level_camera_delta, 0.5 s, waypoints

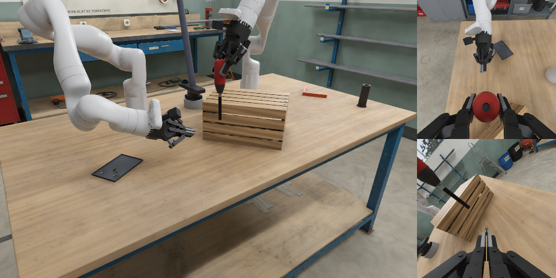R -68 402 867, 77 40 50, 18 62 -77, 2. L 40 216 963, -44 84 -32, -57 1 82, 37. Camera 534, 0 44 90, 100 0 0

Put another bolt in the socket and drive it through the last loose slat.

R542514535474483446498 L500498500500500500490
